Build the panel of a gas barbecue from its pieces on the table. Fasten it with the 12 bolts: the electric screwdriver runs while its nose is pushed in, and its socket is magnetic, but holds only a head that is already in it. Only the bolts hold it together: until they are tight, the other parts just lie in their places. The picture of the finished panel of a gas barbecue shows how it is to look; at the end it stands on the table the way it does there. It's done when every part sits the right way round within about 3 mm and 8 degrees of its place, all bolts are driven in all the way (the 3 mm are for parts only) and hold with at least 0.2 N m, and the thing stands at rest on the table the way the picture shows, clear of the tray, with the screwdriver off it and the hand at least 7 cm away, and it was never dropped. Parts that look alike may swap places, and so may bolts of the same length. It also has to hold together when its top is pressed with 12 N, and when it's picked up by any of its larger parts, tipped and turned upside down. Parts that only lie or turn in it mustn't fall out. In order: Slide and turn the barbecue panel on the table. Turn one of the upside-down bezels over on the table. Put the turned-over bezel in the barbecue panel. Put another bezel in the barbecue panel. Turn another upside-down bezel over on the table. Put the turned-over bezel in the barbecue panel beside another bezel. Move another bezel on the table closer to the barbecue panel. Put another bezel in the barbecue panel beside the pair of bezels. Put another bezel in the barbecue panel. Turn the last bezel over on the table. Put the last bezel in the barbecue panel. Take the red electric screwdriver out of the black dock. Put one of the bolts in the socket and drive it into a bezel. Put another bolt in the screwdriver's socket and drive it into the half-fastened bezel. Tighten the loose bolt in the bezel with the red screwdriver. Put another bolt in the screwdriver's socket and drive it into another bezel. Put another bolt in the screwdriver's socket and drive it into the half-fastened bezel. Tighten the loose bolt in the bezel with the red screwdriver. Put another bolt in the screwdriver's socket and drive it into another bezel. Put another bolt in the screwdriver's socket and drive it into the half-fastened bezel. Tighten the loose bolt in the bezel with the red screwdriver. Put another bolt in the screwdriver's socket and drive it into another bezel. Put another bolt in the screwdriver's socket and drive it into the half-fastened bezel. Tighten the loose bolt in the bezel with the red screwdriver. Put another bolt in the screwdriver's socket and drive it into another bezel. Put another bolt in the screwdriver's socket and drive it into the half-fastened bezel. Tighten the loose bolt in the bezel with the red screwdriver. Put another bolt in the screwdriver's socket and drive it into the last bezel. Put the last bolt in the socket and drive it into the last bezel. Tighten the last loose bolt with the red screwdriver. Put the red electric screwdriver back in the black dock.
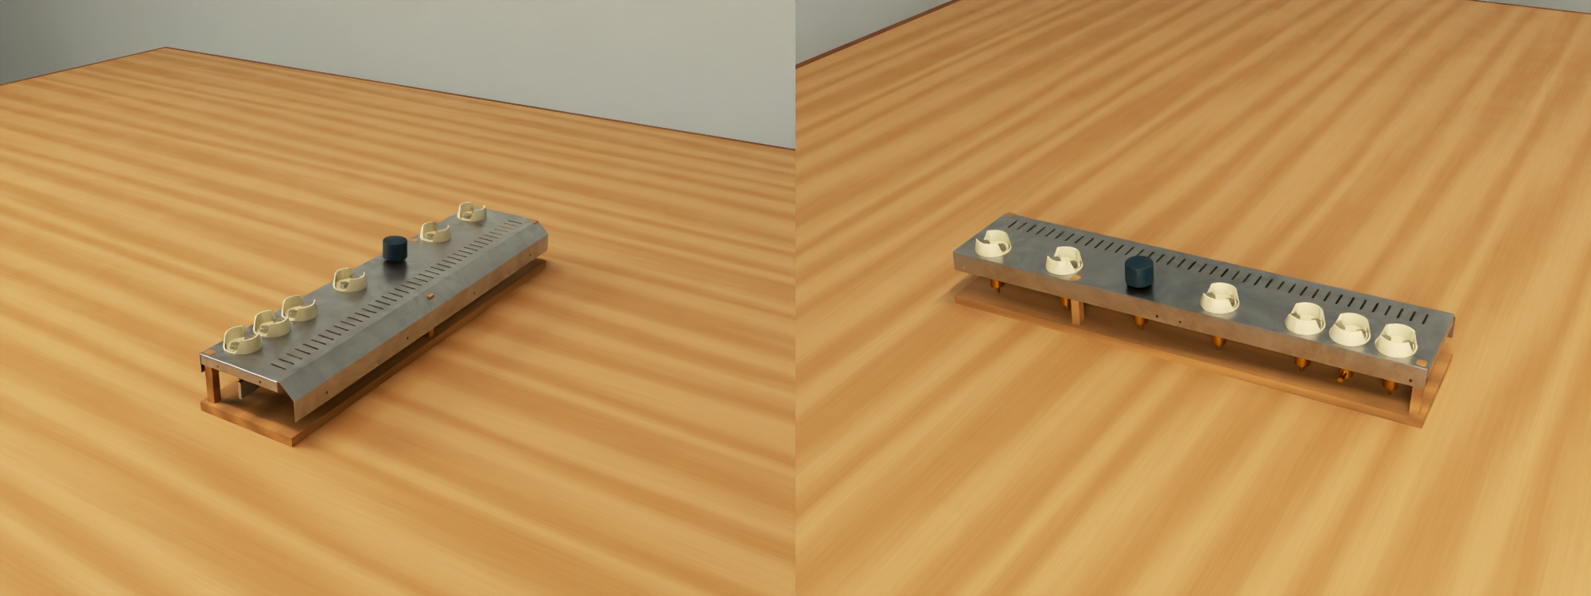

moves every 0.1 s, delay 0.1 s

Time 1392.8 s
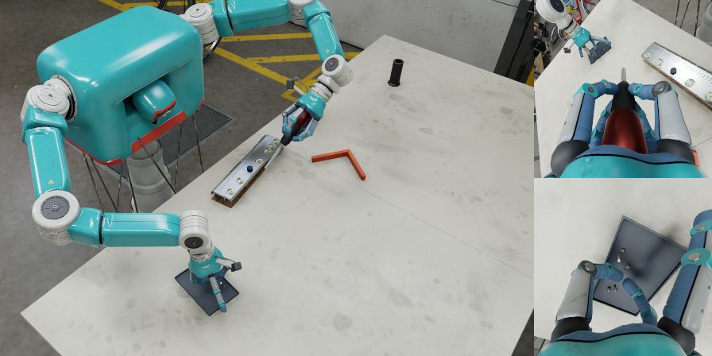C544 R470768431513599505408514464004t500491611i596500608m500508611r404500609e391703427 L520717516441562449427486567022t500519621i518500622m500483621r482500621e530668611

Lt501479487i468499477m505529480r531499477
Lt501479487i468499477m505529480r531499477
Lt501479487i468499477m505529480r531499477
Lt501479487i468499477m505529480r531499477
Lt501479487i468499477m505529480r531499477
Lt501479487i468499477m505529480r531499477
Lt501479487i468499477m505529480r531499477
Lt501479487i468499477m505529480r531499477
Lt501479487i468499477m505529480r531499477
Lt501479487i468499477m505529480
Lt501479487i468499477m505529480
Lt501479487i468499477m505529480
Lt501479487i468499477m505529480
Lt501479487i468499477m505529480
Lt501479487i468499477m505529480
Lt501479487i468499477m505529480
Lt501479487m505529480
Lt501479487m505529480
Lt501479487m505529480
Lt501479487m505529480
Lt501479487m505529480
Lt501479487m505529480
Lt501479487m505529480
Lt501479487m505529480
Lt501479487m505529480
Lt501479487m505529480
Lt501479487m505529480
Lt501479487m505529480
Lt501479487m505529480
Lt501479487m505529480
Lt501479487m505529480
Lt501479487m505529480
Lt501479487m505529480
Lt501479487m505529480
Lt501479487m505529480
Lt501479487m505529480
Lt501479487m505529480
Lt501479487m505529480
Lt501479487m505529480
R500501500 Lt501479487m505529480
R500507500 Lt501479487m505529480
R500510501 Lt501479487m505529480
R500509501 Lt501479487m505529480
R500507501 Lt501479487m505529480
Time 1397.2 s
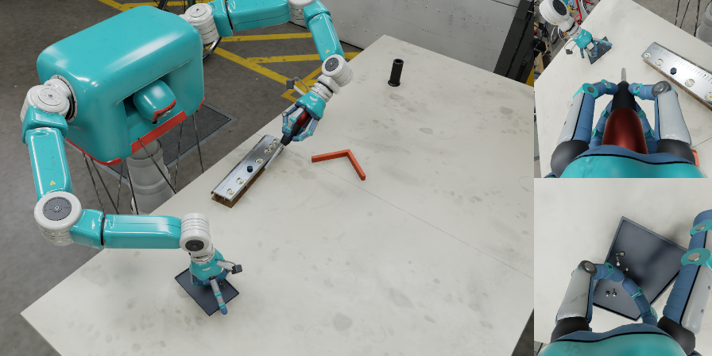C544 R470771431513599505408514464004t500491611i596500608m500508611r404500609e392704428 L520717516441562449427486567022t500519621i518500622m500483621r482500621e530668611

R500505501 Lt501479487m505529480
R500503499 Lt501479487m505529480
R501502497m500502502 Lt501479487m505529480
R502502495m500503503 Lt501479487m505529480
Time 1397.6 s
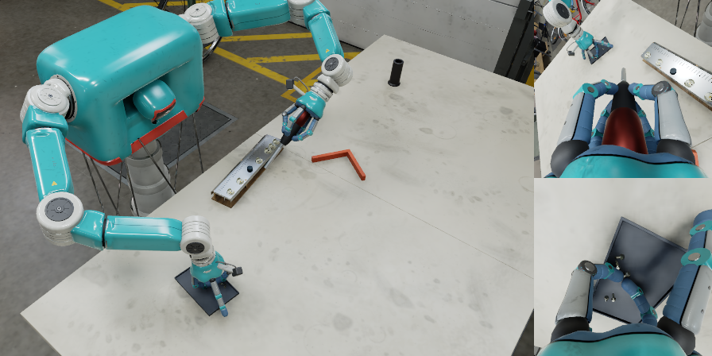C544 R470772431513599505408514464002t500491611i596500608m500507609r404500609e393705428 L520717516441562449427486567022t500519621i518500622m500483621r482500621e530668611

R501502494 Lt501479487m505529480
R500502494500504500500m500504504r499500500 Lt501479487m505529480
R499502495500510500500m500505504 Lt501479487m505529480
R498502496500514501500m500505505r501500502 Lt501479487m505529480
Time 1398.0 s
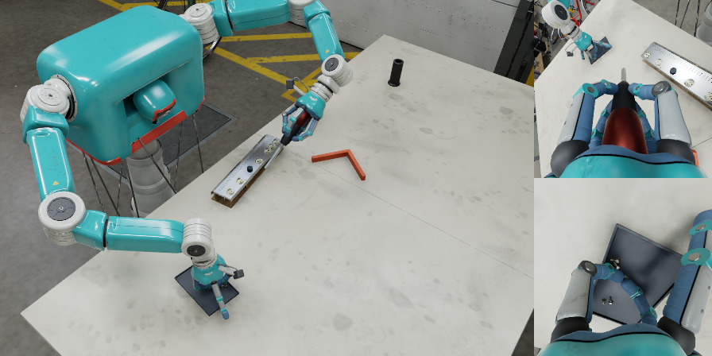C544 R471773429513599505407514466001t500492611i596500608m500506609r403500607e393705428 L520717516441562449427486567022t500519621i518500622m500483621r482500621e530668611

R497502496499515502500t500499501m500506505 Lt501479487m505529480
R496502496499515503500 Lt501479487m505529480
R496502496500515503500m500507506 Lt501479487m505529480
R496502496500516504500t500499502m500508506r499500499 Lt501479487m505529480
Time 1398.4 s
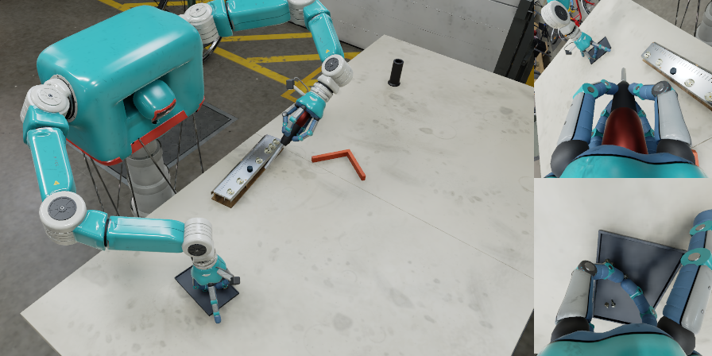C544 R471773428511599502402511486001t500492611i596500608m500506609r405500609e394705429 L520717516441562449427486567022t500519621i518500622m500483621r482500621e530668611

R496502496500516505500r498500498 Lt501479487m505529480
R497502496500515506500m500509506 Lt501479487m505529480
R497502496500515507500 Lt501479487m505529480
R496505496500512505500m500509506 Lt501479487m505529480
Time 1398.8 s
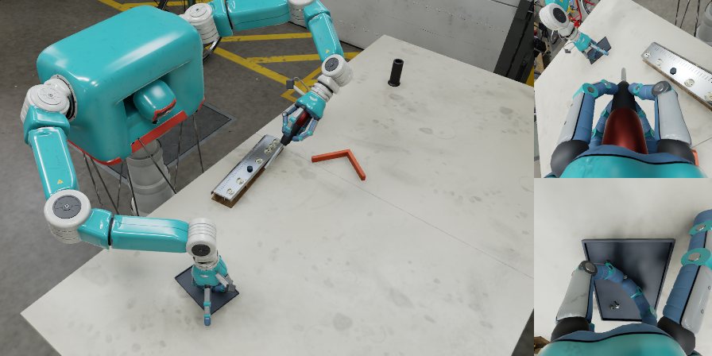C544 R470772426505600500401505509002t500492611i596500608m500507610r405500610e397705430 L520717516441562449427486567022t500519621i518500622m500483621r482500621e530668611

R496511498t500498502 Lt501479487m505529480
R496512498t500504501m500499503 Lt501479487m505529480
R496512498m500497502 Lt501479487m505529480
R496512497m500497502 Lt501479487m505529480
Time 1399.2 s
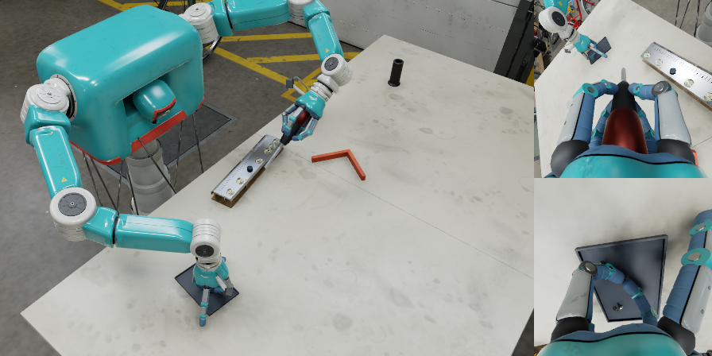C544 R470773426501600499402501519001t500493610i596500608m500508610r405500610e399705431 L520717516441562448427486567022t500519621i518500622m500483621r482500621e530668611

Rt500499500m500499500r499500499 Lt501479487m505529480
R495512497t500502498i498500502m500494497r501500501 Lt501479487m505529480
Rt500506496i496500504m500490493r503500503 Lt501479487m505529480
Ri495500504m500489494r506500504 Lt501479487m505529480
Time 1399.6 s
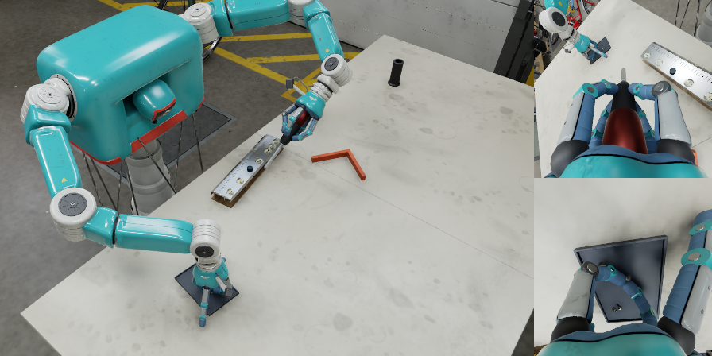C544 R470773425501600500402501519000t500495608i596500609m500507608r406500610e399705431 L520717516441562448427486567022t500519621i518500622m500483621r482500621e530668611

Ri495500504r507500505 Lt501479487m505529480
Ri495500504r505500504 Lt501479487m505529480
R496511496i495500504r505500504 Lt501479487m505529480
R496511495 Lt501479487m505529480
R495511495i495500504 Lt501479487m505529480
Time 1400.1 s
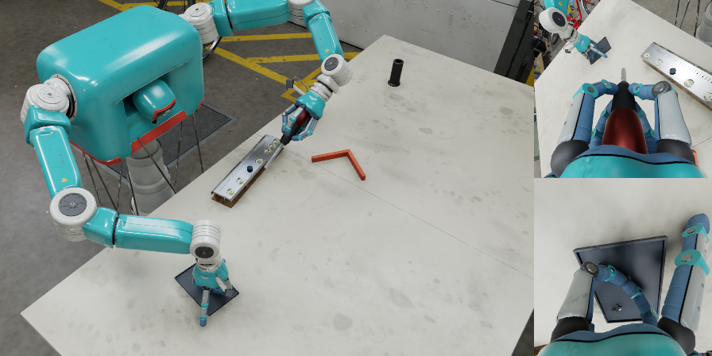C544 R470773425501600500402501519000t500495608i592500612m500507608r408500612e399705431 L520717516441562448427486567022t500519621i518500622m500483621r482500621e530668611

R495510495i495500504 Lt501479487m505529480
R495511495 Lt501479487m505529480
R495510495501501502500t500506496i494500505 Lt501479487m505529480
R495508495 Lt501479487m505529480
R495506496i494500504 Lt501479487m505529480
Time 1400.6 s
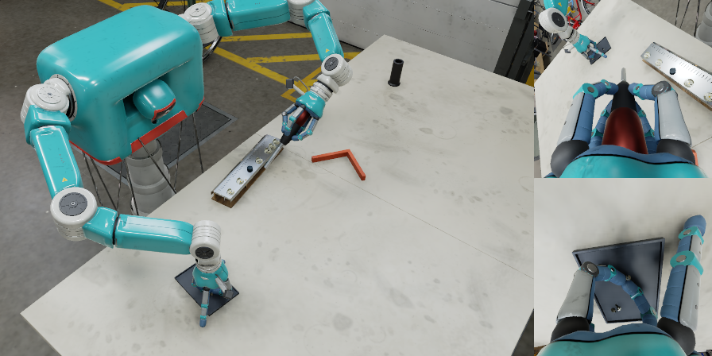C544 R470773425500600500402500519000t500495609i590500614m500507608r408500612e399705431 L520717516441562448427486567022t500519621i518500622m500483621r482500621e530668611

R495504497m500489493 Lt501479487m505529480
R496502498i495500504 Lt501479487m505529480
R497499498t500507495i494500504r505500504 Lt501479487m505529480
R497496498 Lt501479487m505529480
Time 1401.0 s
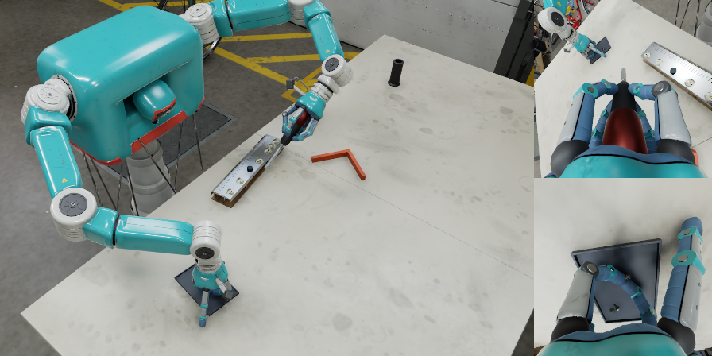C544 R470773424500600499402500519000t500495609i588500615m500506609r409500613e399705431 L520717516441562449427486567022t500519621i518500622m500483621r482500621e530668611

R497492499r505500504 Lt501479487m505529480
R498488500i496500503m500489491r505500503 Lt501479487m505529480
R499486500i496500502 Lt501479487m505529480
R499487501i498500501r502500501 Lt501479487m505529480
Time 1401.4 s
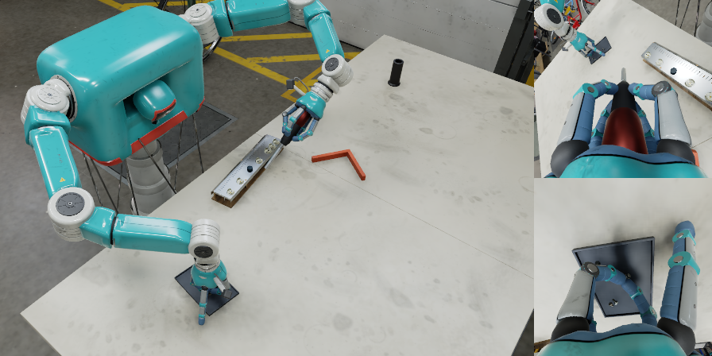C544 R469769423499600500402499520000t500495610i583500619m500506610r415500617e398703430 L520717516441562449427486567022t500519621i518500622m500483621r482500621e530668611

R499491501i500500499r504500502 Lt501479487m505529480
Ri498500501r505500503 Lt501479487m505529480
Ri497500501 Lt501479487m505529480
Ri496500502r504500502 Lt501479487m505529480
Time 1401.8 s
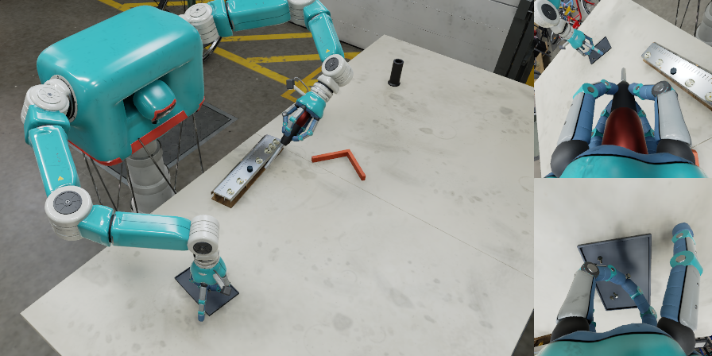C544 R469767424500600500402499520000t500495610i581500620m500506610r419500620e398702429 L520717516441562449427486567022t500519621i518500622m500483621r482500621e530668611

Ri496500502r502500501 Lt501479487m505529480
Ri497500501 Lt501479487m505529480
Rr501500500 Lt501479487m505529480
Lt501479487m505529480
Rr502500501 Lt501479487m505529480
Rr502500501 Lt501479487m505529480
Lt501479487m505529480
Lt501479487m505529480
Lt501479487m505529480
Lt501479487m505529480
Lt501479487m505529480
Lt501479487m505529480
Lt501479487m505529480
Lt501479487m505529480
Lt501479487m505529480
Lt501479487m505529480
Lt501479487m505529480
Lt501479487m505529480
Lt501479487m505529480
Lt501479487m505529480
Lt501479487m505529480
Lt501479487m505529480
Lt501479487m505529480
Lt501479487m505529480
Lt501479487m505529480
Lt501479487m505529480
Lt501479487m505529480
Lt501479487m505529480
Lt501479487m505529480
Lt501479487m505529480
Lt501479487m505529480
Lt501479487m505529480
Lt501479487m505529480
Lt501479487m505529480
Lt501479487m505529480
Lt501479487m505529480
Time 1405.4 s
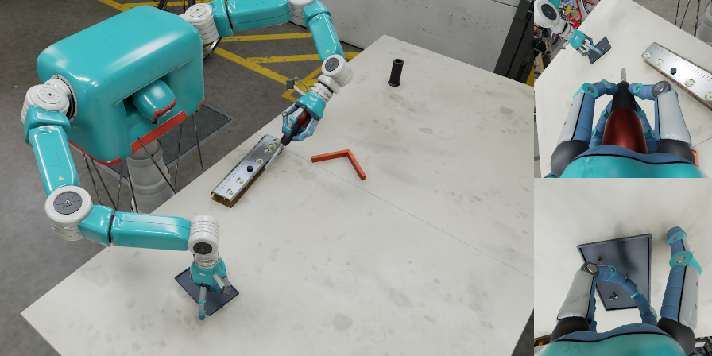C544 R469767423499600501402499520000t500495610i575500622m500506610r424500622e398702429 L520717516441562449427486567022t500519621i518500622m500483621r482500621e530668611

Lt501479487m505529480
Lt501479487m505529480
Lt501479487m505529480
Lt501479487m505529480
Lt501479487m505529480
Lt501479487m505529480
Lt501479487m505529480
Lt501479487m505529480
Lt501479487m505529480
R499498501500499499500 Lt501479487m505529480
R500497504500496499500 Lt501479487m505529480
R501494508500492498500 L500498501t501479487m505529480e501506501
R503490516501486496500 Lt501479487m505529480
R504488523502479494500m500489490 L500497502t501479487m505529480
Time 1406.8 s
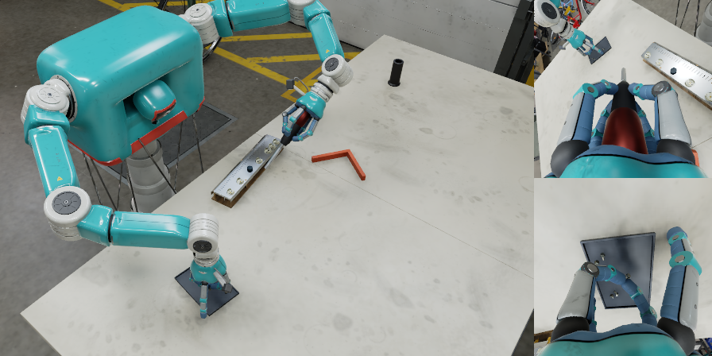C544 R469766425501600501401501513000t500495610i575500622m500506610r424500622e397702429 L520717516441562449427486567022t500519621i518500622m500483621r482500621e530669611

R506487529502473492500 Lt501479487m505529480e501504501
R507487532502469490500 Lt501479487m505529480
R508487534501468489500 Lt501479487m505529480
R508488535500468489500 L500498501t501479487m505529480
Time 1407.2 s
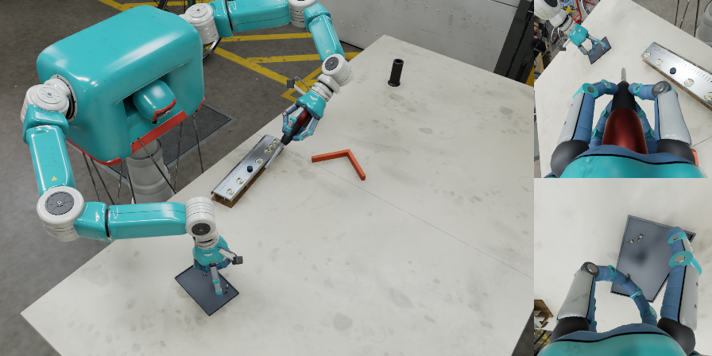C544 R473761437512599506404513475000t500495610i575500622m500506610r424500622e394701428 L520717516441562449427486567022t500519621i518500622m500483621r482500621e530670612

R508488535498468489500 Lt501479487m505529480
R508489535497468488500t500506495 Lt501479487m505529480
R508491534497468487500 L500498501t501479487m505529480
R508493533496468486500 Lt501479487m505529480
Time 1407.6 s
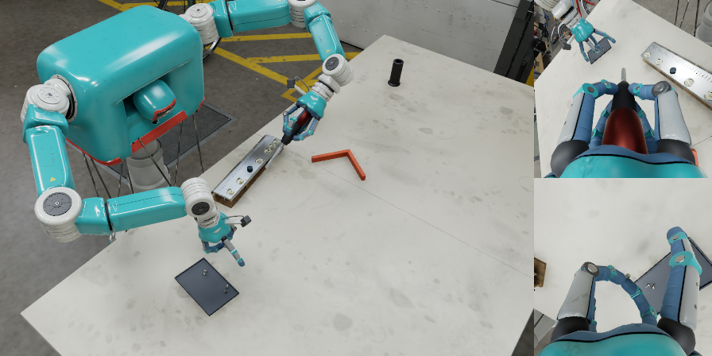C544 R477756452524596512431526433000t500495610i575500622m500506610r424500622e394701427 L520717516441562449427486567022t500519621i518500622m500483621r482500621e530670612

R509494533494469486500 L500497501t501479487m505529480
R509495533493470486500 Lt501479487m505529480
R509496533493470485500 Lt501479487m505529480
R510497533492470484500 L500498501t501479487m505529480
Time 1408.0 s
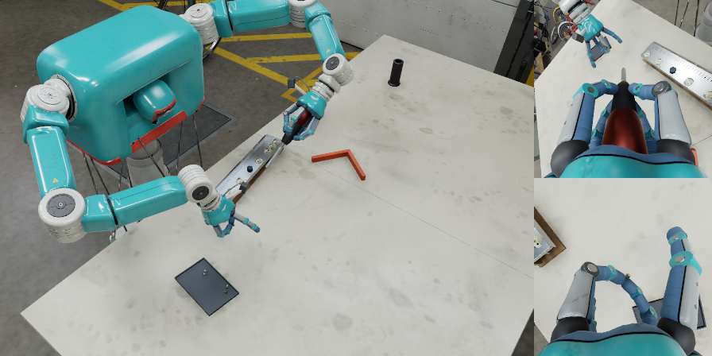C544 R481754467536591519476529407000t500495610i575500622m500506610r424500622e395703428 L521717516441562449427486567022t500519621i518500622m500483621r482500621e530670612

R510497533490471484500 Lt501479487m505529480
R510497532490473484500 Lt501479487m505529480
R508498529491476485500 Lt501479487m505529480
R506499524491480487500 L499498501t501479487m505529480
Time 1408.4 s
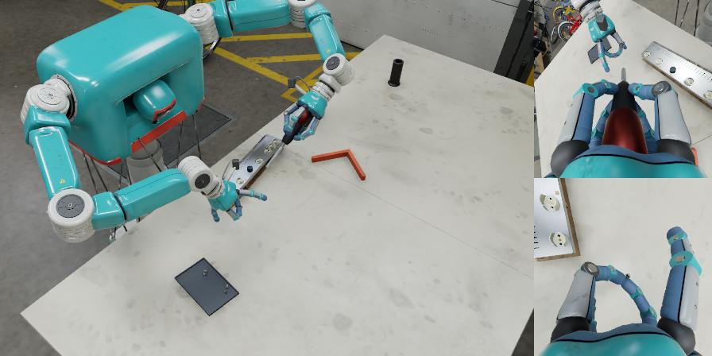C544 R486753481548584525524516404000t500495609i575500622m500506610r424500622e398705430 L521717516441562449427486567022t500519621i518500622m500483621r482500621e530670612

R505500517493486491500 L498501501t501479487m505529480
R504500511496492495500 L497505499t501479487m505529480
R502499505498496497500 L491511493t501479487m505529480
L486516488t501479487m505529480
